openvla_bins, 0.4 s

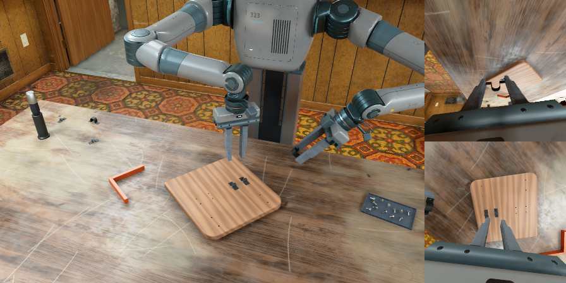R 73 40 1181, 2 82 57, -96 17 -22, 31. L 283 39 1229, -65 57 50, -9 60 -80, 54. Base. Camera 857, -1 -82 -57

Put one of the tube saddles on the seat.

174 96 116 130 181 165 69 76 126 114 147 99 210 88 128 128 128
